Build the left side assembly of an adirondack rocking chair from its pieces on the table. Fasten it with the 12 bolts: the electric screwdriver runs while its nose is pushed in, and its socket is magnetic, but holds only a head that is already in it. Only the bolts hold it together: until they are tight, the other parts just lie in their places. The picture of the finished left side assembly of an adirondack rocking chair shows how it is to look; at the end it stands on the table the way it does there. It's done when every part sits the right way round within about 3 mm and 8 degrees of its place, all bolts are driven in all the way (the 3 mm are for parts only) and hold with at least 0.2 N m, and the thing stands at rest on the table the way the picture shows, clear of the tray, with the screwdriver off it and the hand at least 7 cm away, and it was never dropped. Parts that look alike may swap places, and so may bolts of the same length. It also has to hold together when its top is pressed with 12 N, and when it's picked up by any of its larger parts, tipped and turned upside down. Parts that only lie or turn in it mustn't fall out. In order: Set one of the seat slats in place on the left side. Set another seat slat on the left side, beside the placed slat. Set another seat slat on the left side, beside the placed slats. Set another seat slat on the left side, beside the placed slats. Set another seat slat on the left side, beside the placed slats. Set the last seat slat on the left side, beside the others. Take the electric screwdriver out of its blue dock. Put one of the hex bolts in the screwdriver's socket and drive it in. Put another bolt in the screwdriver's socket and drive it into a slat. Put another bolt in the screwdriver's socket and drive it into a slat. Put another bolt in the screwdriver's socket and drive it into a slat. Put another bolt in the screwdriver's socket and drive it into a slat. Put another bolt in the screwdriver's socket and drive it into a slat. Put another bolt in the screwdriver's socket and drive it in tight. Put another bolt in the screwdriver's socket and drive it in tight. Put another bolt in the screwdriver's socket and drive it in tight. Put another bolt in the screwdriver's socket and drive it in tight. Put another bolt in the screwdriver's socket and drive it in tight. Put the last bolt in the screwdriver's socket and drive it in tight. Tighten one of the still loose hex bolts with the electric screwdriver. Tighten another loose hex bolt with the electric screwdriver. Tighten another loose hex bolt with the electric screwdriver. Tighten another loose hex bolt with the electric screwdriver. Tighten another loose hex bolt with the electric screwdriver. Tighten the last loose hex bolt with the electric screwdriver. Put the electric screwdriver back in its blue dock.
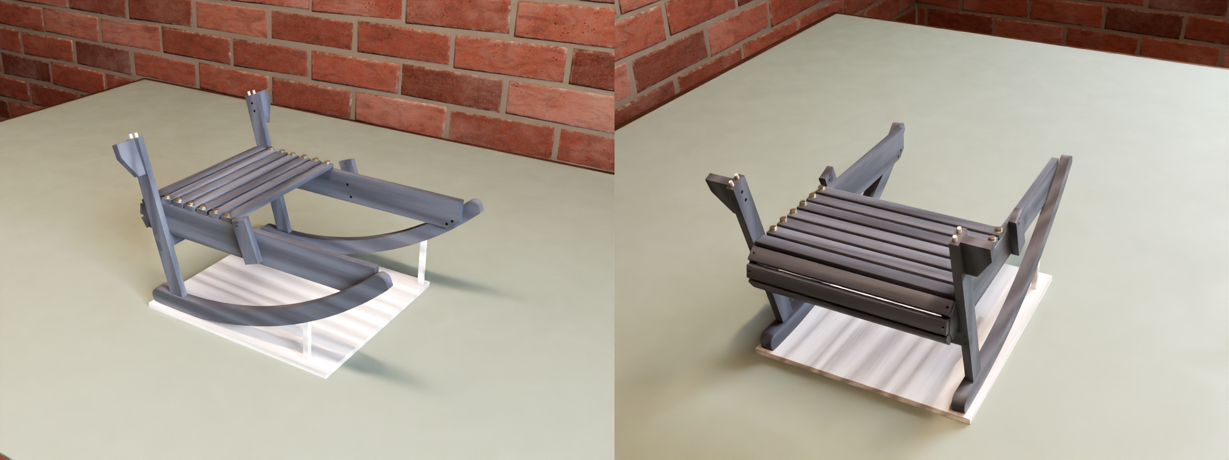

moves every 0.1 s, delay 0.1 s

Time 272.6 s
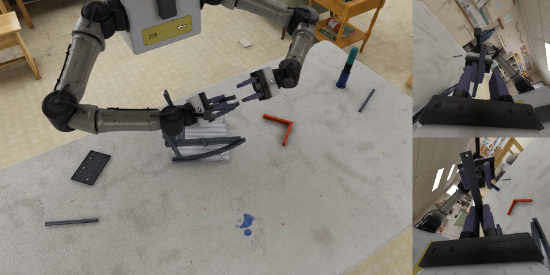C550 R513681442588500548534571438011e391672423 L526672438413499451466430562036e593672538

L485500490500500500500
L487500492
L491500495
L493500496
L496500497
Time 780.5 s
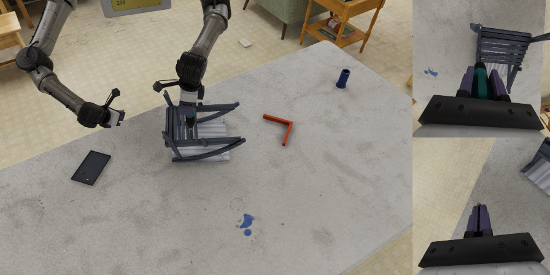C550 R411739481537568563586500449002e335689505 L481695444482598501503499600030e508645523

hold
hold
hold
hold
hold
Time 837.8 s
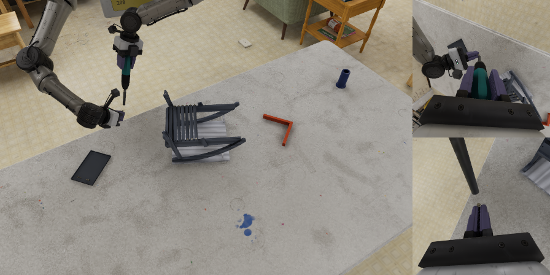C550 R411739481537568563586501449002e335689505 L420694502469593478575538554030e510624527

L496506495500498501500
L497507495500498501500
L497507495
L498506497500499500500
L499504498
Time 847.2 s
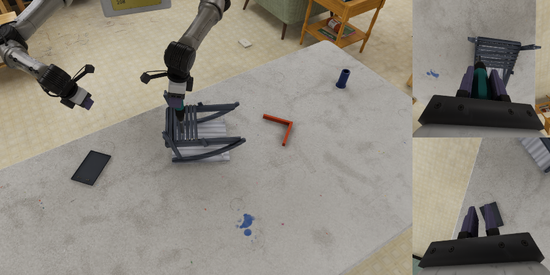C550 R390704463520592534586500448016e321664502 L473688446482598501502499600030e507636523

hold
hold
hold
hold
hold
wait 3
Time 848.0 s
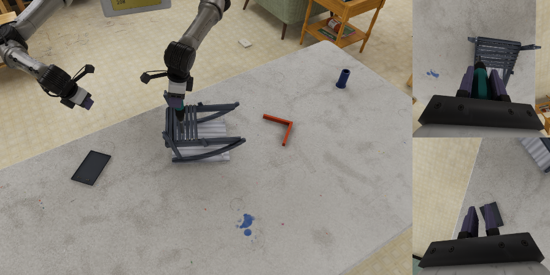C550 R390704463520592534586500448016e321664502 L473688446482598501502499600030e507636523

hold
hold
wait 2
L500500499
L500501498
L500503497
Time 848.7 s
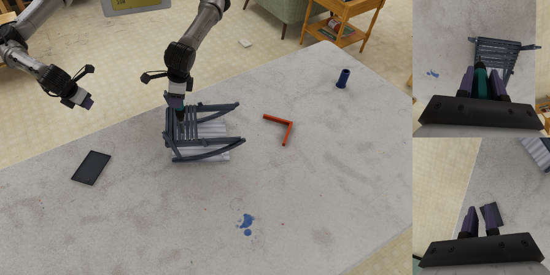C550 R390704463520592534586500448016e321664502 L473688446482598501502499600030e506636523

L500506495
L501507495
L501505496
L501503497
L500502499
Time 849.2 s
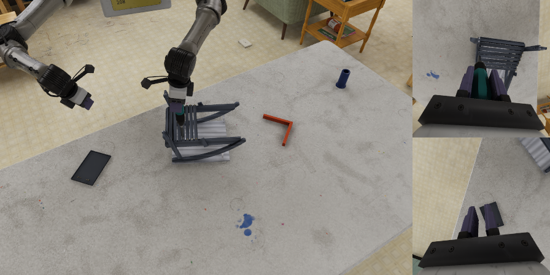C550 R390704463520592534586500448016e321664502 L473691443482598501502499600030e503639522

L500501500
L501501500
hold
hold
hold
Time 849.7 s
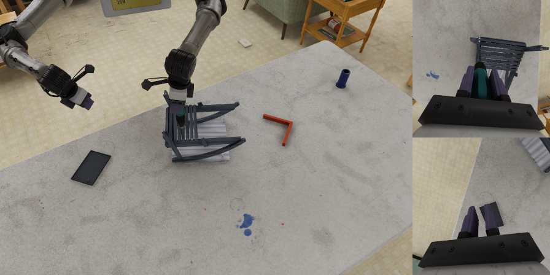C550 R390704463520592534586500448016e321664502 L473692444482598501502499600030e503640522

hold
hold
hold
hold
hold
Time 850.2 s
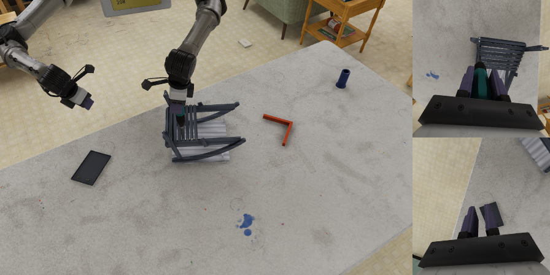C550 R390704463520592534586500448016e321664502 L473692444482598501502499600030e503640522

hold
hold
hold
hold
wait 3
L501500500
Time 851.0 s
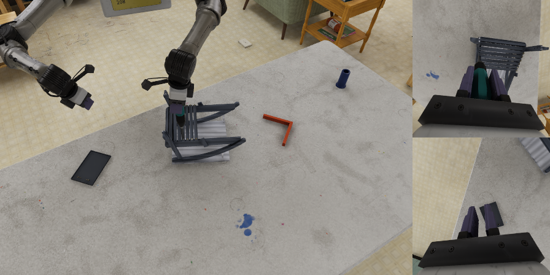C550 R390704463520592534586500448016e321664502 L473692444482598501502499600030e503640522

L501502500
L501503500
hold
L500500499
hold
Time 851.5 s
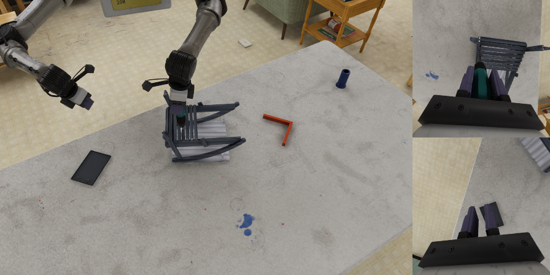C550 R390704463520592534586500448016e321664502 L473693444482598501502499600030e503640522

hold
hold
hold
hold
hold
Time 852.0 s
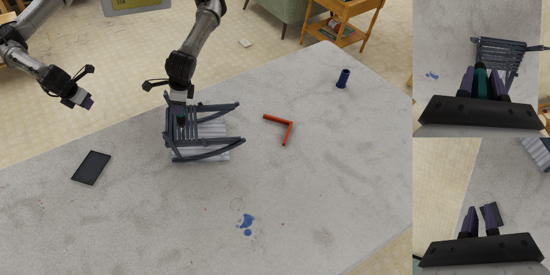C550 R390704463520592534586500448016e321664502 L473693443482598501502499600030e503640522

hold
hold
hold
hold
hold
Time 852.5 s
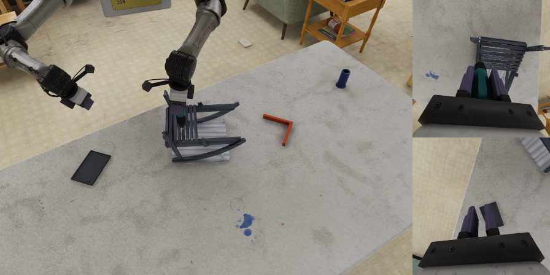C550 R390704463520592534586500448016e321664502 L473693443482598501502499600030e503640522

hold
hold
hold
hold
hold
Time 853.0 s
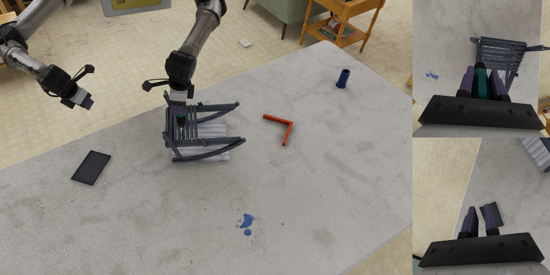C550 R390704463520592534586500448016e321664502 L473693443482598501502499600030e503640522

hold
L500498500
L500496500
hold
L500497500
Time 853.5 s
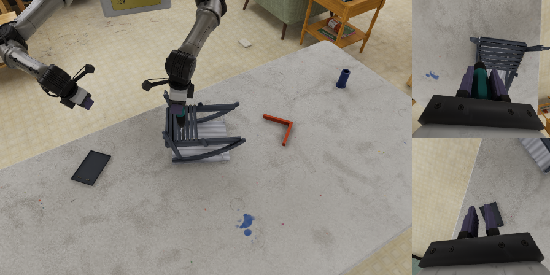C550 R390704463520592534586500448016e321664502 L473693444482598501502499600030e503640522

L499499500
L499501500
L500502500
L500502499
L500500499501500500500
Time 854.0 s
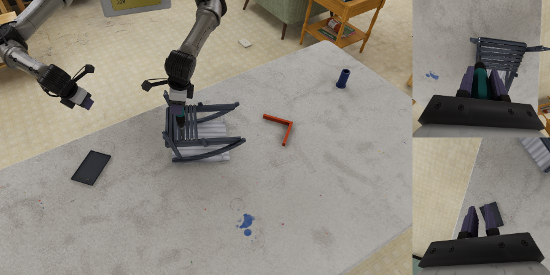C550 R390704463520592534586500448016e321664502 L473693443482598501502499600030e503640522

hold
hold
hold
hold
hold
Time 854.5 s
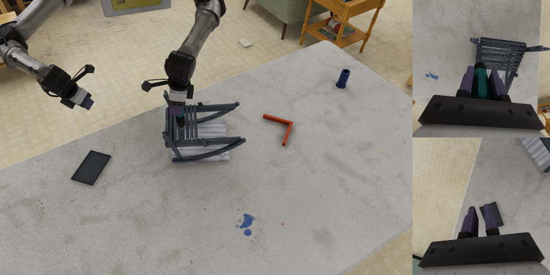C550 R390704463520592534586500448016e321664502 L473693443482598501502499600030e503641522

hold
hold
hold
hold
hold
